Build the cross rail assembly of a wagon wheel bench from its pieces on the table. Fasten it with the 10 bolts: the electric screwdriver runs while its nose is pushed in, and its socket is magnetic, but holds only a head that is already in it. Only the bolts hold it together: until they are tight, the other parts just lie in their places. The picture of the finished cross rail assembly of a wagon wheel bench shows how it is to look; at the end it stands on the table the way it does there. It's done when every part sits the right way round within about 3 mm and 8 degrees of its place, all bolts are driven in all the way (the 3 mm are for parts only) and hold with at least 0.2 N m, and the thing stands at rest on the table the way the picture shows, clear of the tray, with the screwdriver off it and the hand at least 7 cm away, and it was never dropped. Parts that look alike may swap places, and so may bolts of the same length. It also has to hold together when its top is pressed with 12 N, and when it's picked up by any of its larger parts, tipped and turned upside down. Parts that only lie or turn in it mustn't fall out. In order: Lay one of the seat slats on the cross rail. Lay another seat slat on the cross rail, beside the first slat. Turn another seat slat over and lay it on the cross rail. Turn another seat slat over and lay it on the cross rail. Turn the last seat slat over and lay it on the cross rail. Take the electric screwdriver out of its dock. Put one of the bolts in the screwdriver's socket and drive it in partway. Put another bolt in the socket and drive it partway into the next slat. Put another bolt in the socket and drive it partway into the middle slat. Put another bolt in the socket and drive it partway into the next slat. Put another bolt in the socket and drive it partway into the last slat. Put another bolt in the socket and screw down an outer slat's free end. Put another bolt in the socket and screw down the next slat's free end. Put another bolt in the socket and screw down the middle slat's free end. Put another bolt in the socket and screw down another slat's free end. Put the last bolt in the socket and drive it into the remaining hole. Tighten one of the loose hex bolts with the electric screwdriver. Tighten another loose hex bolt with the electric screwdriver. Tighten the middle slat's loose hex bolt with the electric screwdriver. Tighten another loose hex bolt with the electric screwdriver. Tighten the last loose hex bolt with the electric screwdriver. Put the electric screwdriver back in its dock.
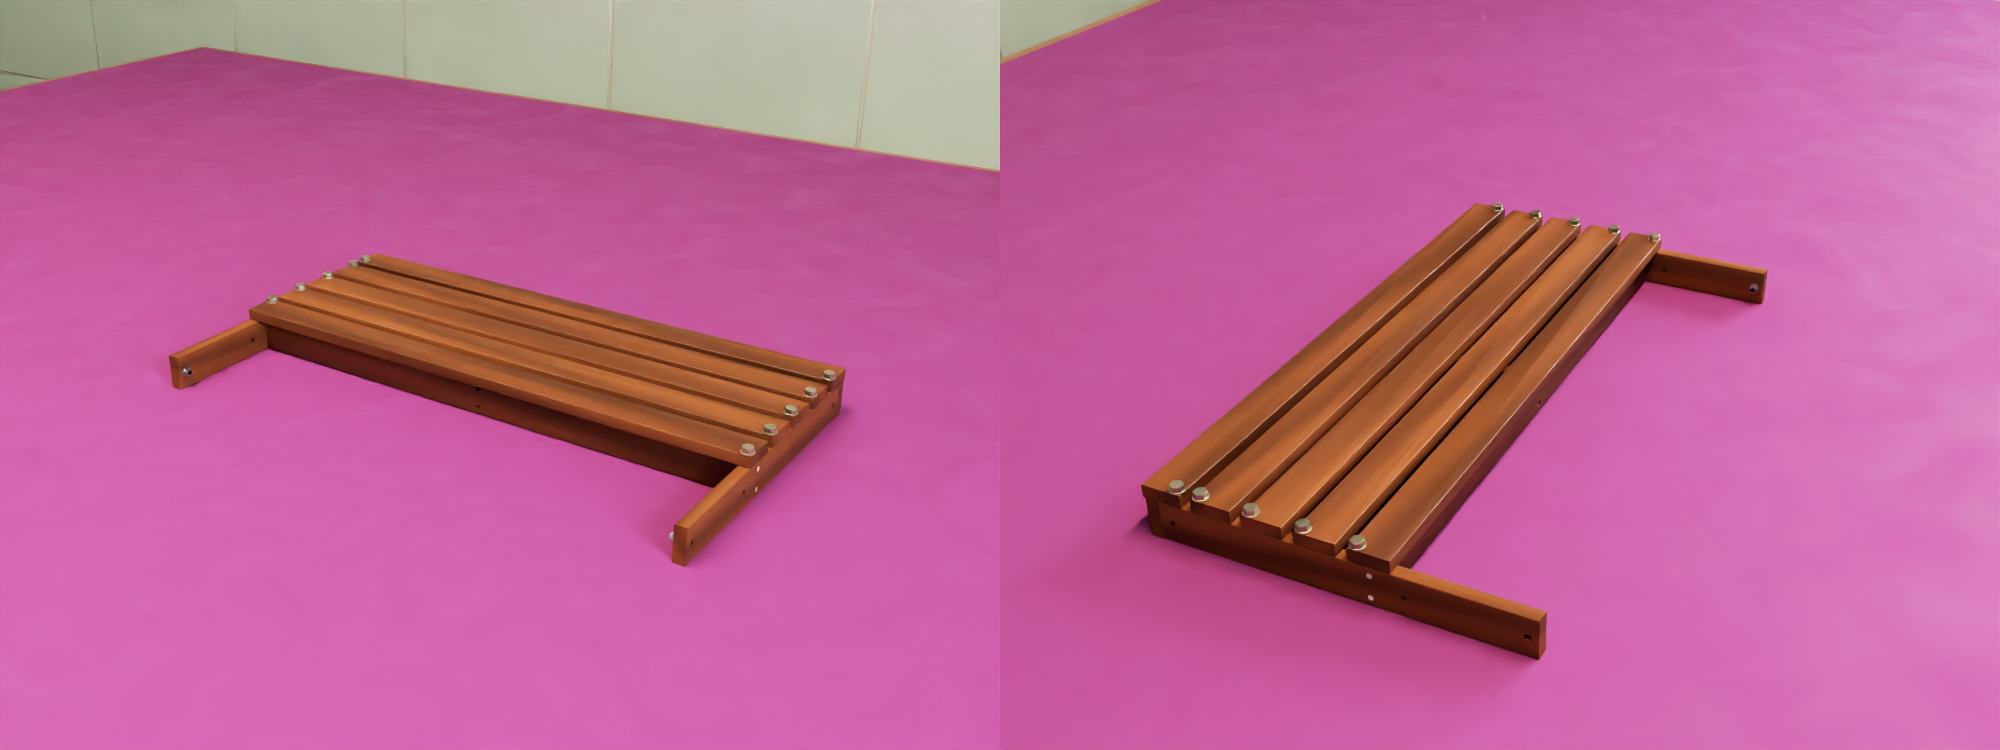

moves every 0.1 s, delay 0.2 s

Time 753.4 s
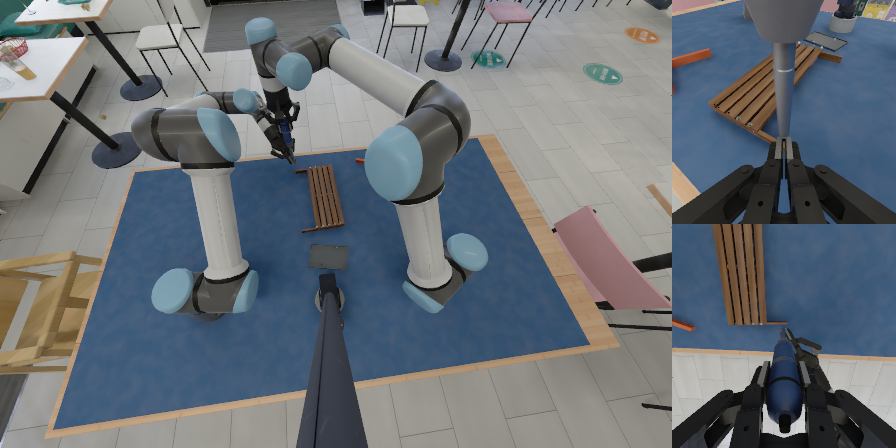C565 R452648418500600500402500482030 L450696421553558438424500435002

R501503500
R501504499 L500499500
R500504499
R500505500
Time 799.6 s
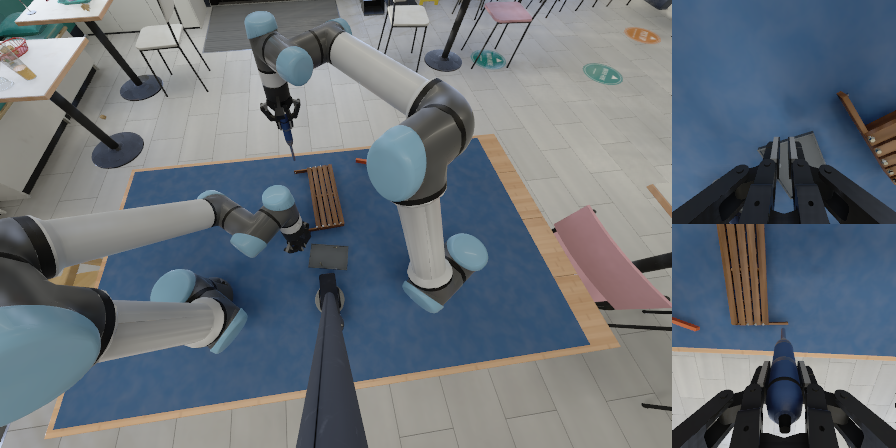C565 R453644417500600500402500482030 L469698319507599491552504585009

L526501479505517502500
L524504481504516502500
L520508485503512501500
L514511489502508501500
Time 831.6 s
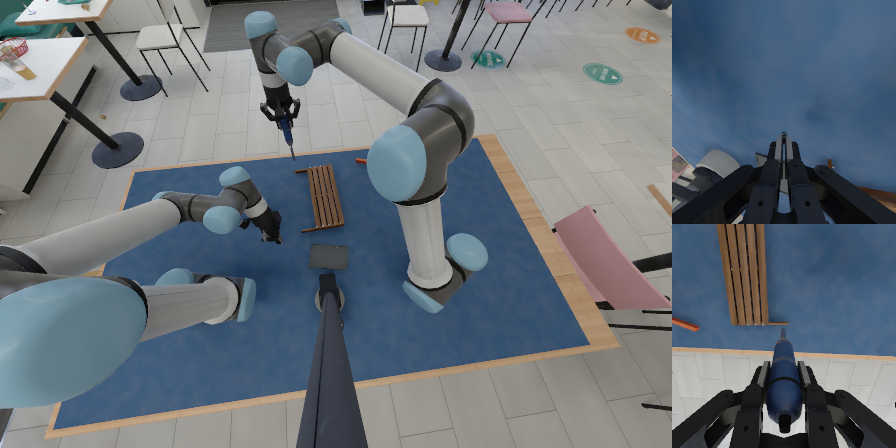C565 R453644417500600500402500482030 L442697329528590467500534594002

L480500519489486503500
L481500521489486503500
L483501522489486503500
L484501523488486503500
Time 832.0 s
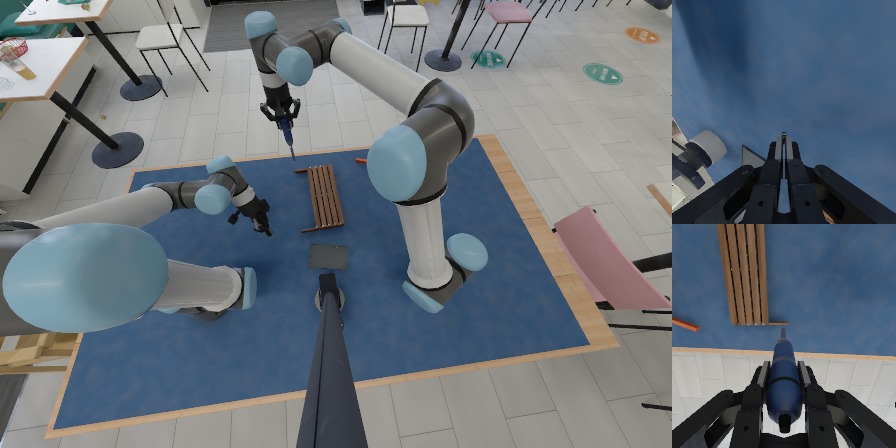C565 R453644417500600500402500482030 L433697337534585460478548585002

L485500525488486503500
L487499526488487503500
L488499527488487504500
L490500527488488504500
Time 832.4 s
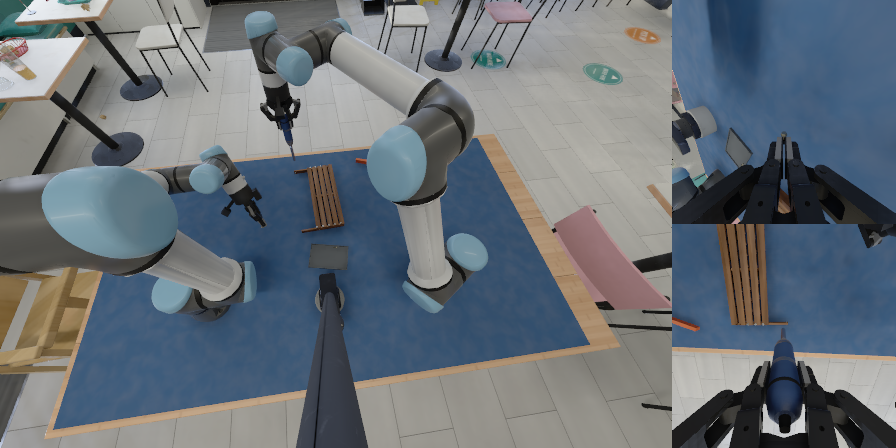C565 R453644417500600500402500482030 L426697348539579454459560568002

L491500529487487504500
L492499529487487504500
L494499528487488504500
L497499528487489504500
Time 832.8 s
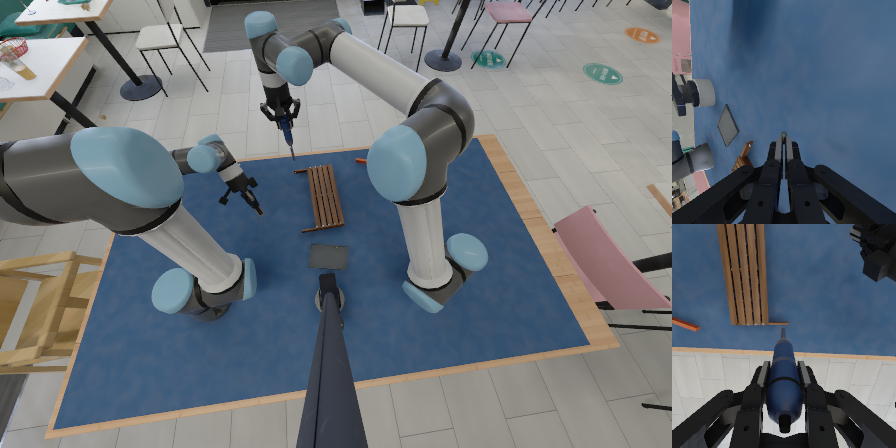C565 R453644417500600500402500482030 L422696360544573447444568547002

L499500528486489504500
L500500529486489505500
L502500528486489505500
L504499528486489506500
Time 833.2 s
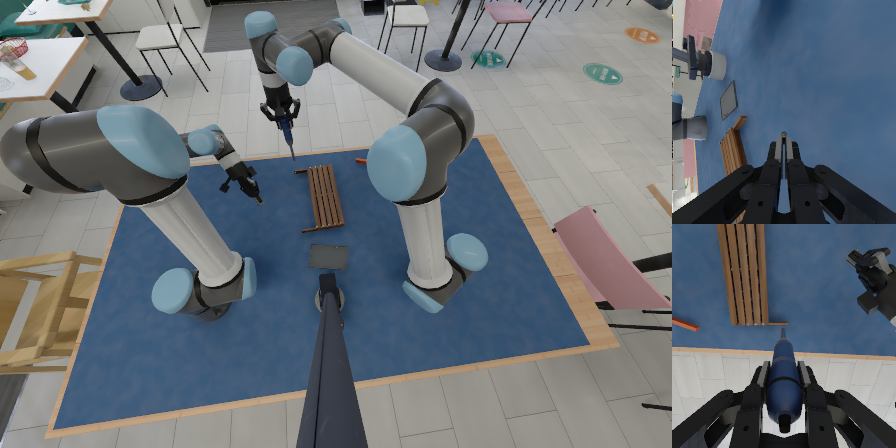C565 R453644417500600500402500482030 L420696372549565441433571522002

L505499528486490505500
L507499528485490505500
L508500528485490506500
L510500528485491506500
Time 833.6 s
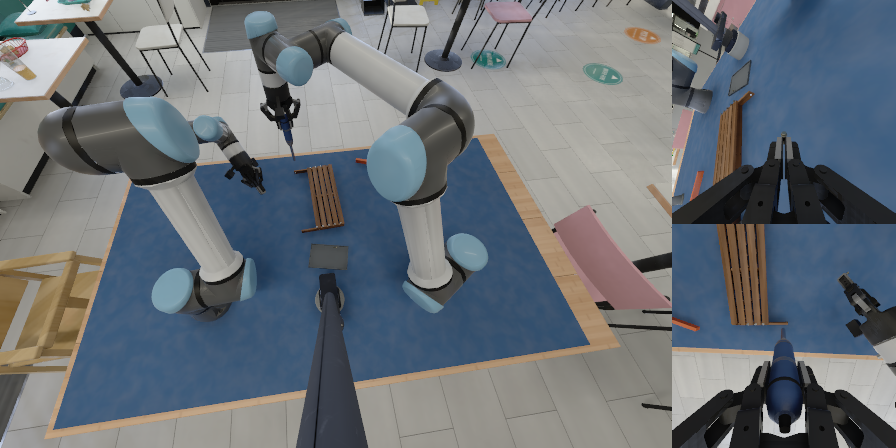C565 R453644417500600500402500482030 L422696385553556437425566496002

L512499527485491506500
L513499527485492506500
L514499527485492506500
L515499527485492506500
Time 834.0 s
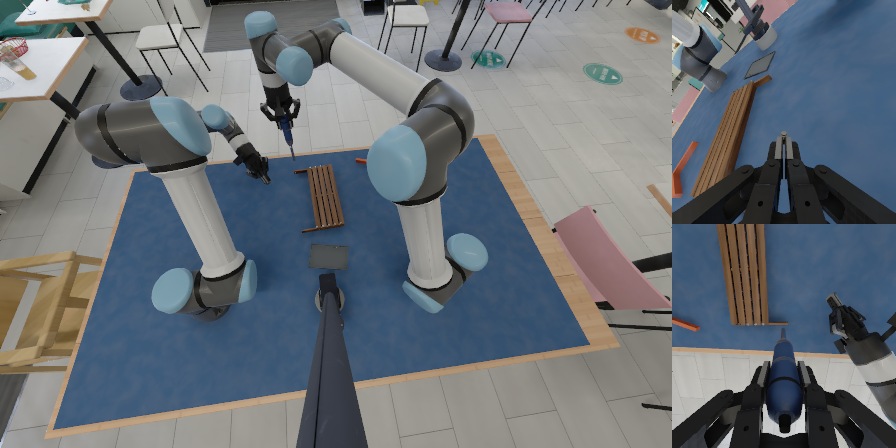C565 R453644417500600500402500482030 L427695397557547433421554472002

L516499527485493507500
L516500526484493507500
L516500527484493507500
L516500527484494506500
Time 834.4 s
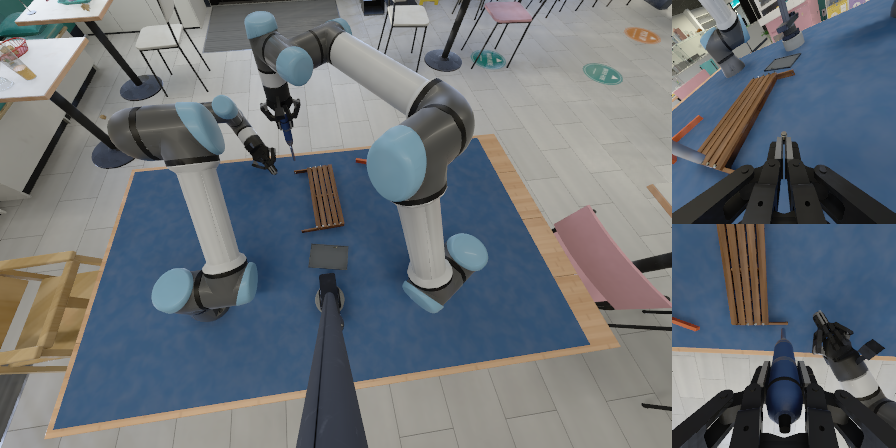C565 R453644417500600500402500482030 L433695409559538429420537453002

L517499527484495506500
L518500522484495506500
L518502516486496506500
L519504508489497505500
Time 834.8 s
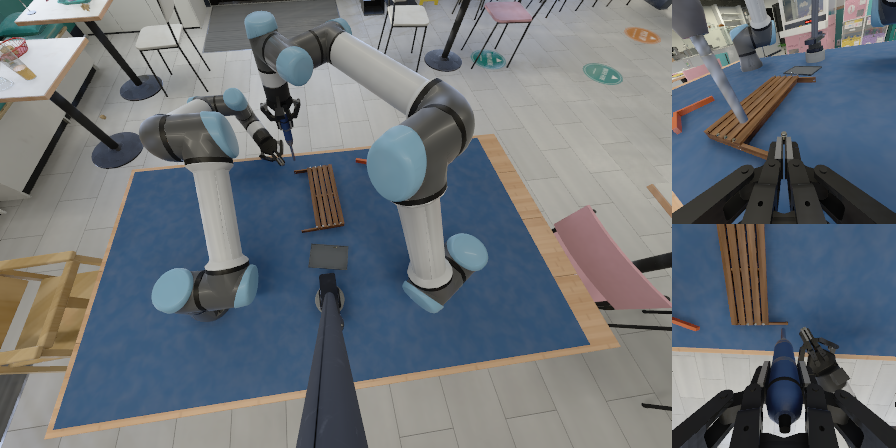C565 R453644417500600500402500482030 L440694420562528427422515440002

L519505499492497503500
L516505493
L511504492498499500500
L505502495
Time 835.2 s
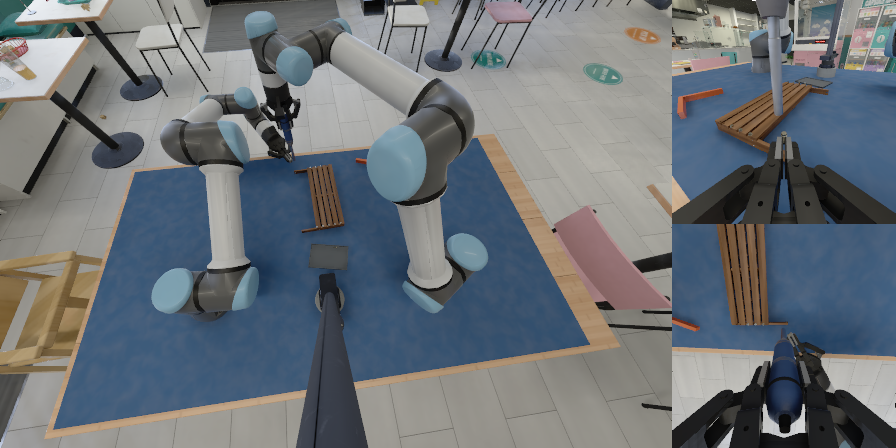C565 R453644417500600500402500482030 L448696422563521426424500435002

hold
hold
L500500500
hold
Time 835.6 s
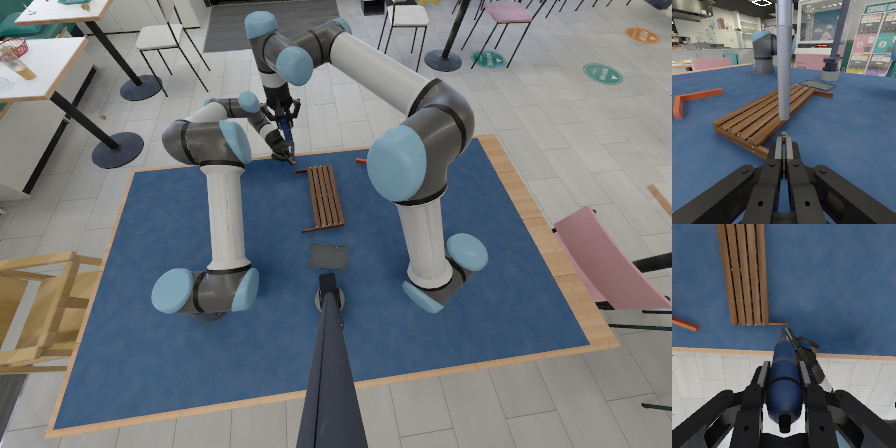C565 R453644417500600500402500482030 L450697421564521426424500435002

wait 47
R500500500
R499503502
R498506502
R498507502
R499504501 L500499500
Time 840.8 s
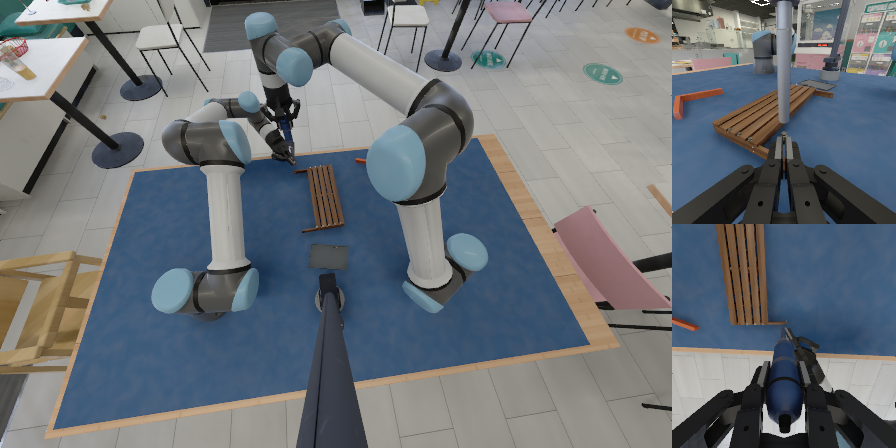C565 R452646418500600500402500482030 L450697421564521426424500435002

R500503501
hold
R500500500
hold
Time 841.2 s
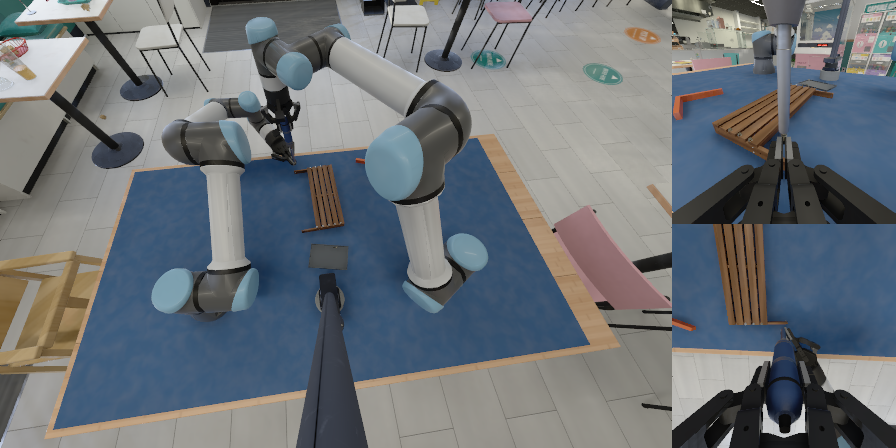C565 R452648418500600500402500482030 L450697421564521426424500435002

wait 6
R500500500
R500501500
R500502500
R500503500
R500504500
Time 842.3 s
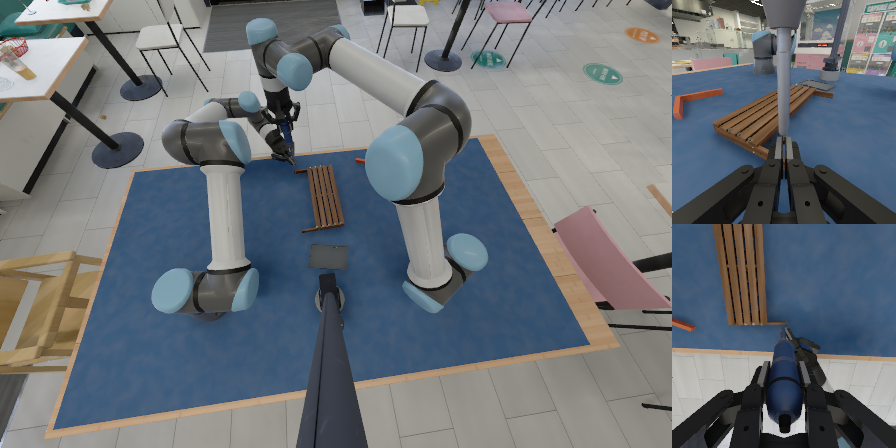C565 R452648418500600500402500482030 L450697421564521426424500435002

R500505500
R500506500
hold
R500505500
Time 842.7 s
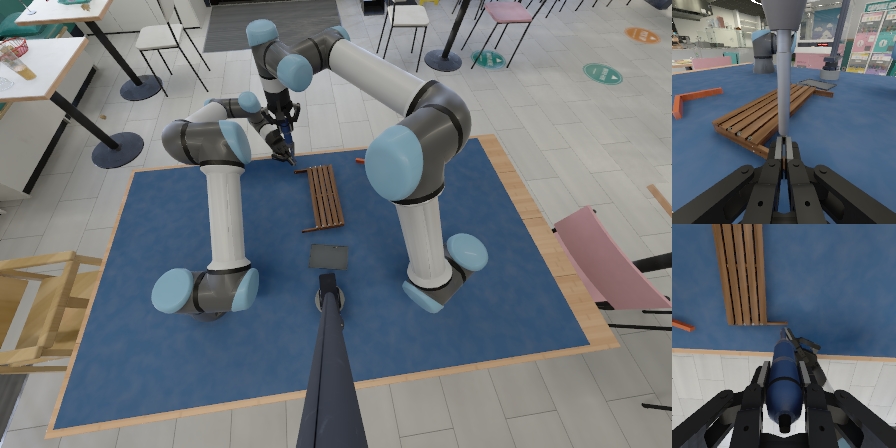C565 R452649418500600500402500482030 L450697421564521426424500435002

R500505500
hold
R500504500
hold
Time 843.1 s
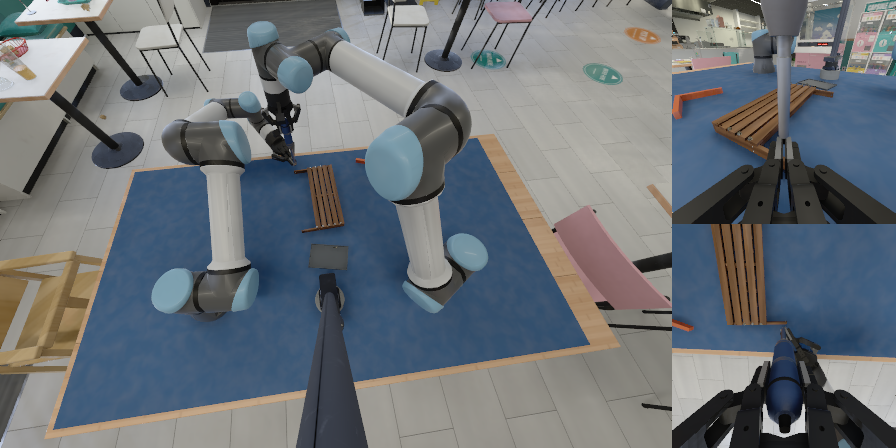C565 R452650418500600500402500482030 L450697421563521426424500435002

R500500500
R500498500
hold
R500501499
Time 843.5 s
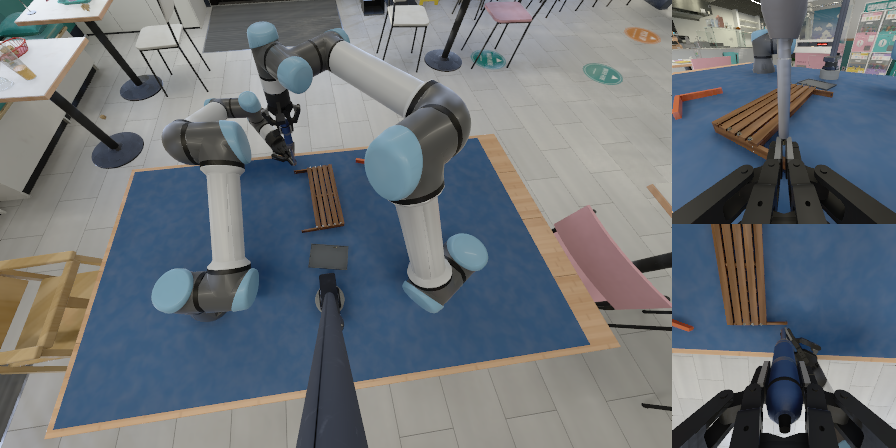C565 R452649418500600500402500482030 L450697421563521426424500435002

hold
hold
hold
hold
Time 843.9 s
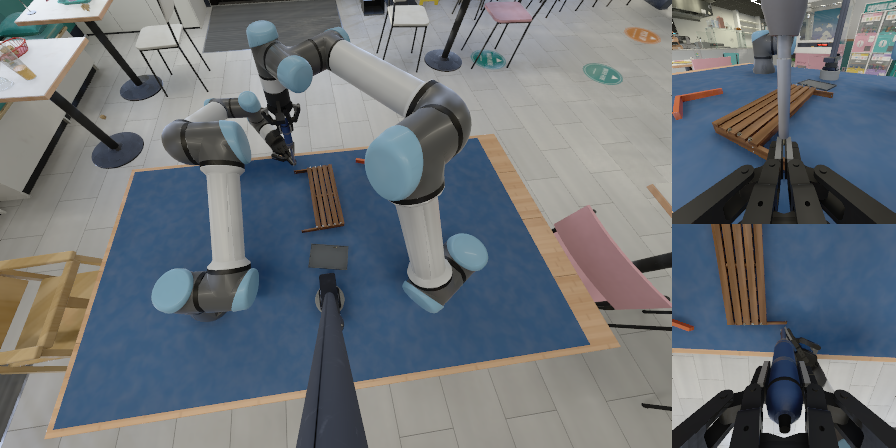C565 R452649418500600500402500482030 L450697421563521426424500435002

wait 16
L500500500500500500514
L500500500500500500504
hold
R503497498 L499503501
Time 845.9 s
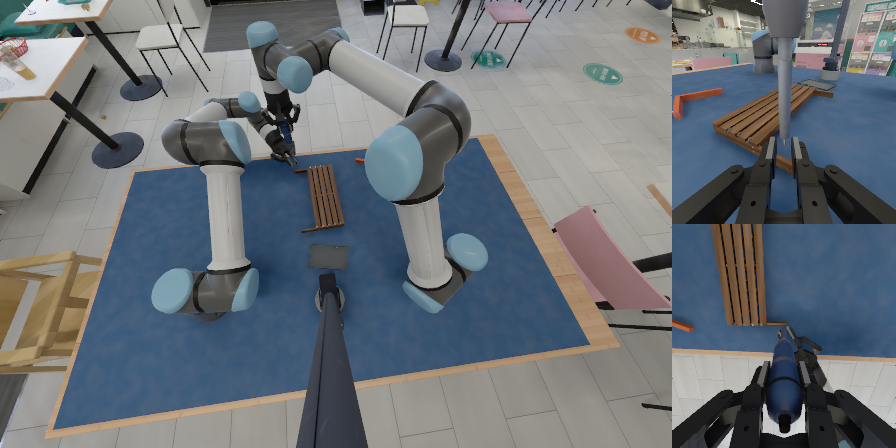C565 R452650418500600500402500482030 L450697421563521426424500435019

R507496495 L498506503501500500500
R513496495 L499506503503500501500
R520499499 L502505502506501503500
R530501504 L507504499509501505500
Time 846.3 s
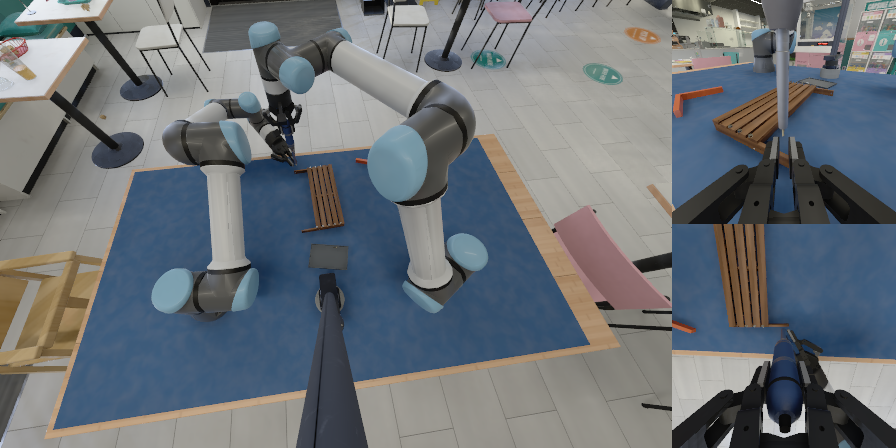C565 R455649417500600500402500482030 L450699421563523426424501435010

R539502508 L511503497512501506503
R542502509 L513502496514501506500
R544503510 L513502497514502506494
R541502509 L510501499511502506500
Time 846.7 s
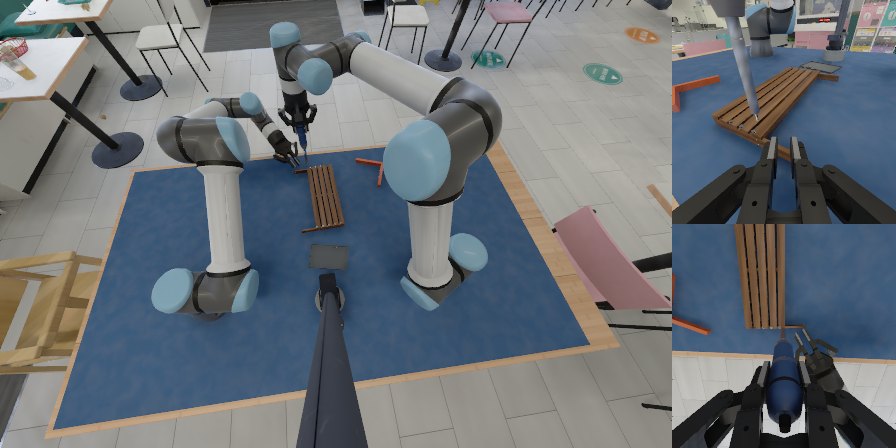C565 R470651419500600500402500482030 L454701421560539430423506437013

R536502507 L508501499509501505500
R527503505 L505503500506500503500
R519505504 L503505500504500502500
R510506504 L501507499
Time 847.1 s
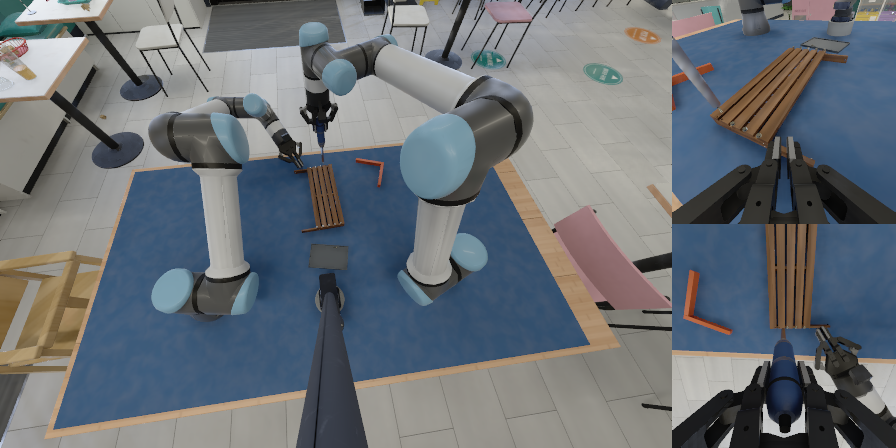C565 R486652423499600500402499482030 L458701420555551435421508439006

R504506502 L501506499
L500505500
R500501500
hold
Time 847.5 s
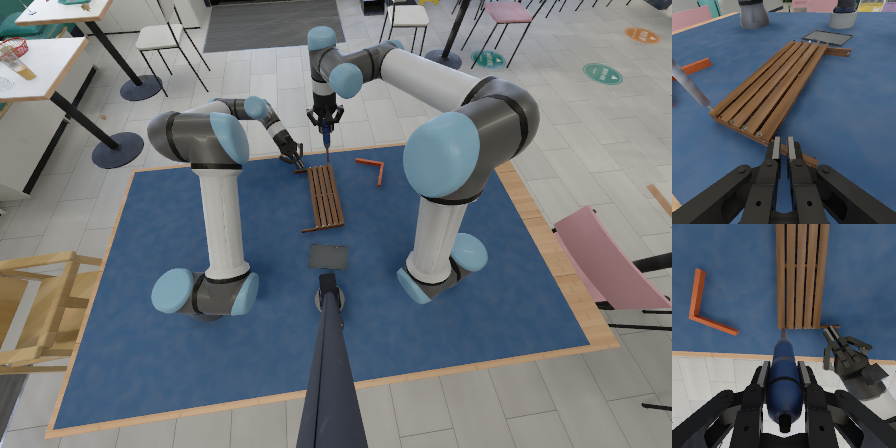C565 R489655424500600500402500482030 L458703420555553435421509440006

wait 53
R500500500
R500501500
R500502500
R500502500
R500502500
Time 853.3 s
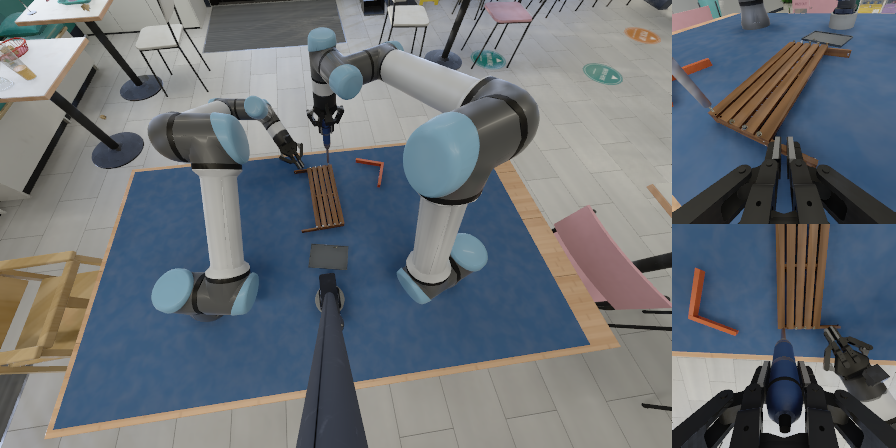C565 R489655424500600500402500482030 L458703420555552435421508439006

hold
hold
hold
hold
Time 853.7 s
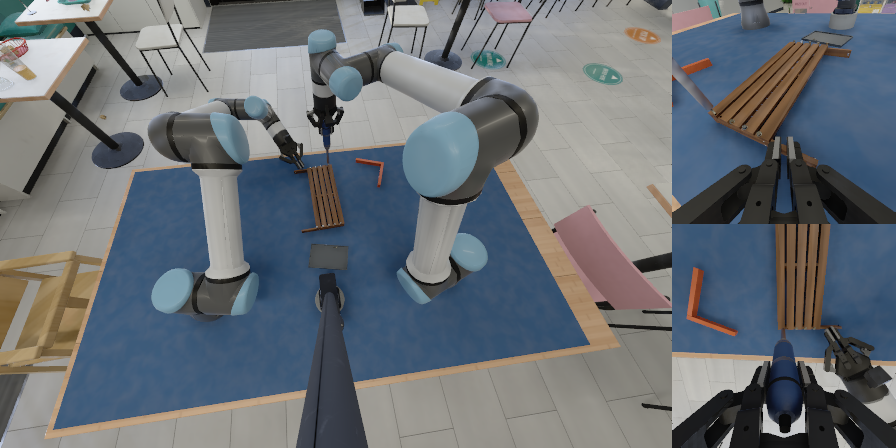C565 R489656424500600500402500482030 L458703420555552435421508439006

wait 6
R500500500
R500501499
R500501499
R500501500
hold
R499502500
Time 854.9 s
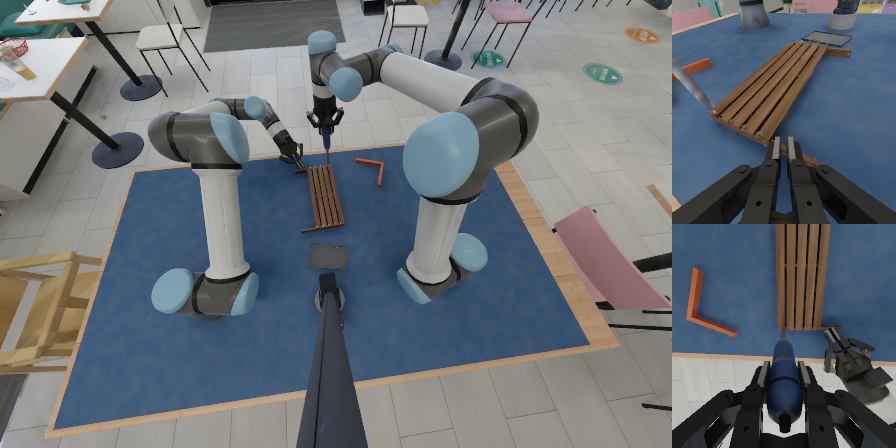C565 R489657423500600500402500482030 L458703420555553435421508439006

hold
R500502500
hold
hold
hold
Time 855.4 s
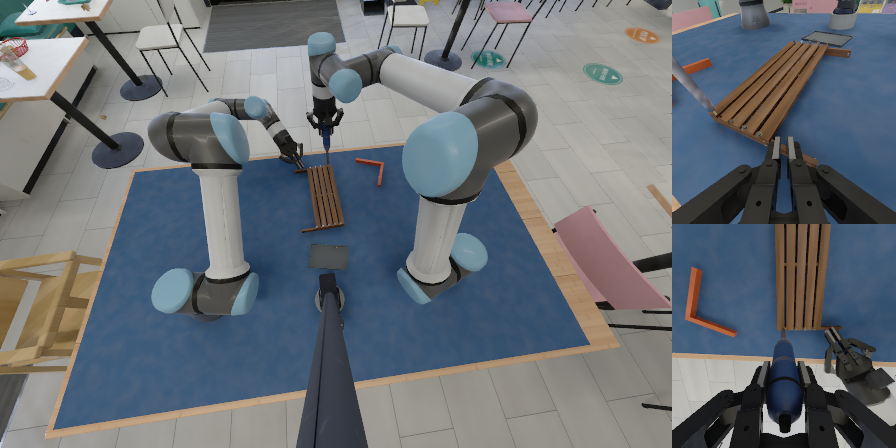C565 R489658423500600500402500482030 L458703420555552435421508439006

hold
hold
hold
hold
